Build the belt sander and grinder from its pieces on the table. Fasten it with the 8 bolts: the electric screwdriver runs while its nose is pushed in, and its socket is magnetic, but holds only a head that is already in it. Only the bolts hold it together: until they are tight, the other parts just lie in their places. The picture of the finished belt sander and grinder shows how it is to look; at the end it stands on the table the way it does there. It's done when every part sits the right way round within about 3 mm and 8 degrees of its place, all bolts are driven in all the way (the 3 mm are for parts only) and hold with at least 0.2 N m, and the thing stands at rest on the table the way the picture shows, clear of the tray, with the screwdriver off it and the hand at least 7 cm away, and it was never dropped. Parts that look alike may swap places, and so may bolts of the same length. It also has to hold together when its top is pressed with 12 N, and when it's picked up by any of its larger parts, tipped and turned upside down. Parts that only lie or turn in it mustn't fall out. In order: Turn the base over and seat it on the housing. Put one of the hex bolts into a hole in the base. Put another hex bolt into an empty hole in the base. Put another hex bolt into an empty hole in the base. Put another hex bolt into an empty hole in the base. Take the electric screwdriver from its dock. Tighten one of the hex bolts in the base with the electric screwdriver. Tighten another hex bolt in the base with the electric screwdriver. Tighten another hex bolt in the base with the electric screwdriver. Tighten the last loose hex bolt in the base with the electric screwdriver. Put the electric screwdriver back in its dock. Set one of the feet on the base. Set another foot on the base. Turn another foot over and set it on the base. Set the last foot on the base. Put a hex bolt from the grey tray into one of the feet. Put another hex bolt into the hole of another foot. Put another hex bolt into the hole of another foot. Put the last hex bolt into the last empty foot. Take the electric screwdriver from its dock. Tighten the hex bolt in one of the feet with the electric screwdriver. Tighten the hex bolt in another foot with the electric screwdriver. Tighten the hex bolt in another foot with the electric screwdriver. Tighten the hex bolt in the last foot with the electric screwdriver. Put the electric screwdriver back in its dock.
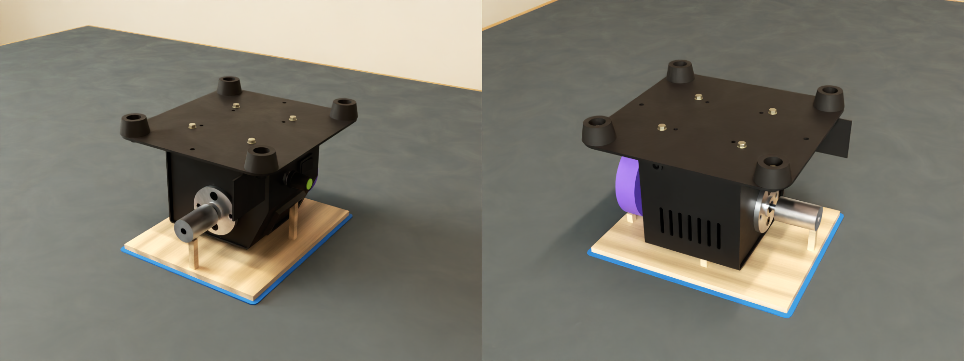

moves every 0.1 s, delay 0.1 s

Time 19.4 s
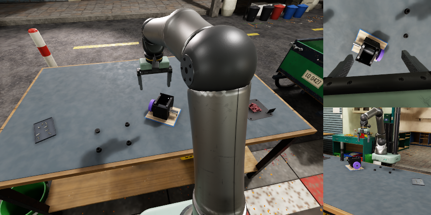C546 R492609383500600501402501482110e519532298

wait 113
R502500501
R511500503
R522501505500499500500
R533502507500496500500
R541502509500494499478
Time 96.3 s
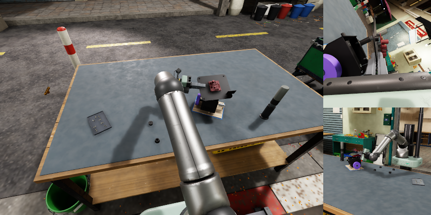C546 R560631417599501486495411455002e506584347

R500478501532500494500
R500479501534500494500
R501482501535500493500
R501484501537500493500
R500488501538500493500
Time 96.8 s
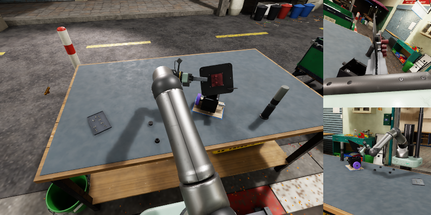C546 R561621417599501486488457410002e504580344

R500491501538500493500
R501496502538500493500
R501500502538500493500
R500504501538500493500
R499507501537499493500
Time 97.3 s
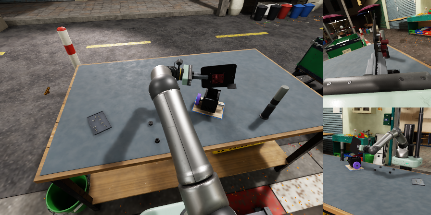C546 R561619418599500486487531406002e501582344

R500511501536500493500
R500514501535500493500
R501516502533500493500
R501516502531500494500
R501516502529500495500e500511504
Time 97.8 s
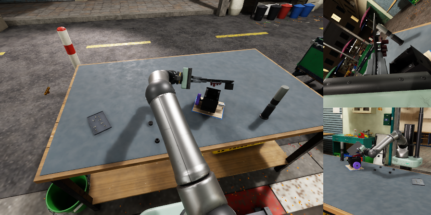C546 R561627419599499486493585448002e499589346

R500514501526500494500
R500514501523500495500
R499513502520499496500
R500509501516500496500
R501508500512500497500
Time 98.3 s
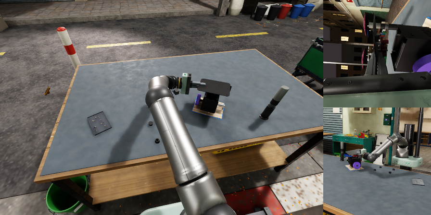C546 R561636420599499485500600491002e498596348

R501504500507500498500
hold
R500499500
hold
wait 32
R500501499
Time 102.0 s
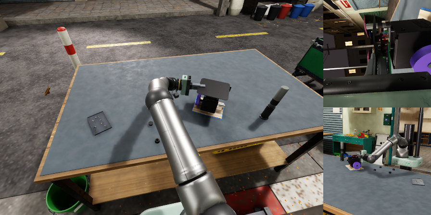C546 R561638420599499485501600500002e498597348

R501503499
R501504500
R501503500
R500503499
R500504499
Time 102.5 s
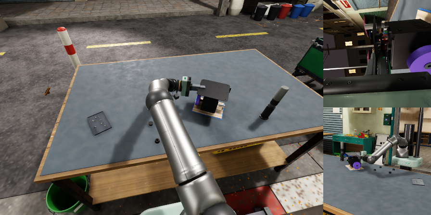C546 R562640420599499485501600500002e498598349

R500504500
R501504500
R501503499
R500503500
R500504500
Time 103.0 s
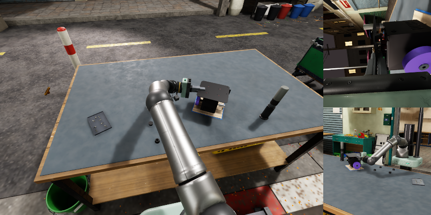C546 R562643420599499485501600500002e498600349

R501504499
R501502499
R500502500
R499502500
R500501500
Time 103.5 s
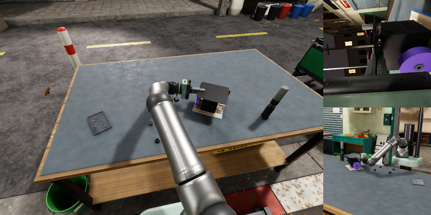C546 R562645419599499485501600500002e498602349

R500501500
R500503500
R500504499
R501506499
R501506499
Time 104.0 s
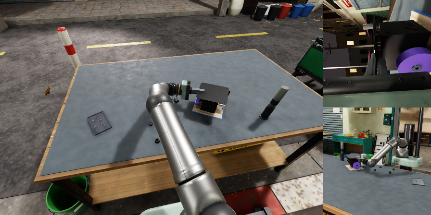C546 R562646420599496485504600499002e498604350

R500499500500500500500
hold
hold
hold
R500499500500500499500
